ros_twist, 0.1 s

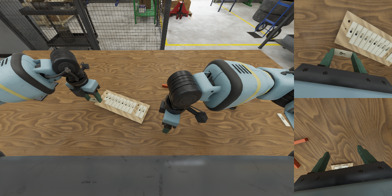R 366 -89 850, 0 1 -100, -95 32 0, 86. L 481 266 845, 0 -1 -100, -19 -98 1, 53. Base. Head 0 55. Camera 202 0 1250, 57 0 -82, 0 -100 0

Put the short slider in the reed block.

right_twist: {linear: {x: -0.073, y: -0.231, z: 0.023}, angular: {x: -0.05, y: -0.06, z: 0.15}}
right_gripper: {position: 0.086}
left_twist: {linear: {x: 0.102, y: -0.019, z: -0.026}, angular: {x: -0.01, y: 0.00, z: 1.80}}
left_gripper: {position: 0.049}
cmd_vel: {linear: {x: 0.000, y: 0.000}, angular: {z: 0.00}}
head: {pan: 0.00, tilt: 0.00}
